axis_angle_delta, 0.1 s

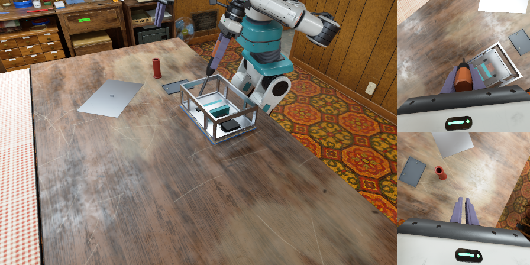R 534 -224 998, 30 5 -95, 46 -88 10, 10. L 440 438 1058, 40 6 -91, -18 -97 -14, 34. Base. Camera 763 1322 1522, -22 -73 -65, -96 29 0

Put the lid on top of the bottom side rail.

right position: 0.1 0.1 0.0; rotation: 0.10 -0.98 -0.19 0.2; gripper: 1.0
left position: 0.0 0.0 0.2; rotation: -0.06 0.26 0.96 0.1; gripper: 2.4
base: 0.4 0.0 7.3
